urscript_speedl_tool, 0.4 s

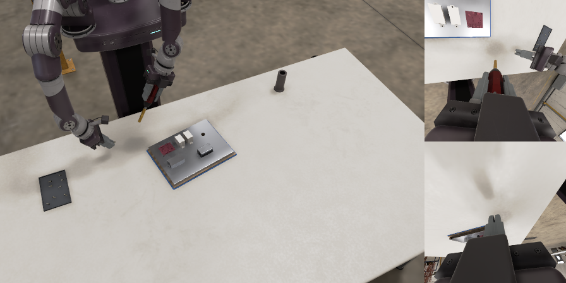R -373 1130 851, 43 88 21, -41 -2 91, 2. L -213 984 961, -42 89 -19, -81 -46 -37, 30. Base. Camera 1193, 1 79 61, 100 -2 0

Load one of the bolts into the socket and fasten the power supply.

speedl(in_tool([-0.169, 0.068, 0.099, -0.01, -0.45, -0.02]), a=5) # right
rq_move(255) # right
speedl(in_tool([0.000, 0.000, 0.000, 0.00, 0.00, 0.00]), a=5) # left
rq_move(255) # left
set_base([0.000, 0.000, 0.000])
